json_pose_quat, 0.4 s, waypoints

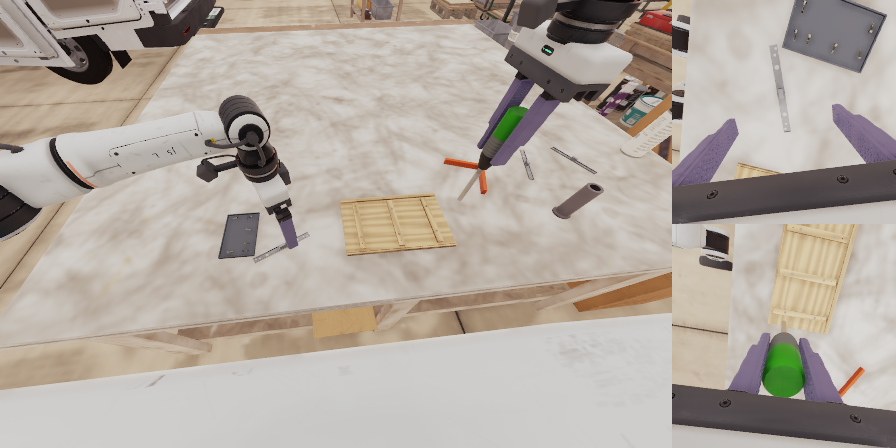R 452 -331 295, 0 2 -100, 100 3 0, 38. L 468 94 107, 1 0 -100, 91 42 1, 128. Base. Camera 142 -8 556, 56 -6 -82, -11 -99 0
{"right": {"position": [0.452, -0.331, 0.295], "rotation": [0.006, -0.696, -0.718, -0.006], "gripper": 0.038}, "left": {"position": [0.468, 0.094, 0.107], "rotation": [0.004, 0.539, 0.842, 0.002], "gripper": 0.128}, "base": [0.000, 0.000, 0.000]}

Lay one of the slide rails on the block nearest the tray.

{"right": {"position": [0.452, -0.330, 0.297], "gripper": 0.028}, "left": {"position": [0.463, 0.101, 0.076], "rotation": [0.005, 0.540, 0.842, 0.001], "gripper": 0.088}}
